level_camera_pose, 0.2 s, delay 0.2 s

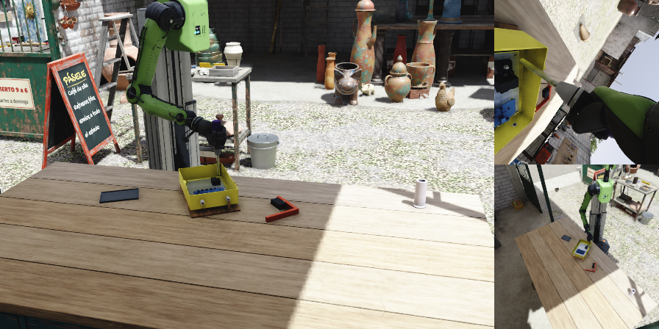R -122 631 1829, 25 14 -96, 95 17 27, 0, tips 37 65 102, 20 35 72, 5 34 71, -9 30 66. Base. Camera 1590, -1 37 93, 100 3 0
R470658707525514404595517527000t500500500i500500500m500500500r500500500 B500500500

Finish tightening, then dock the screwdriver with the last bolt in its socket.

R469658708525515404595517527000t498506497i503510482m500509486r498512484
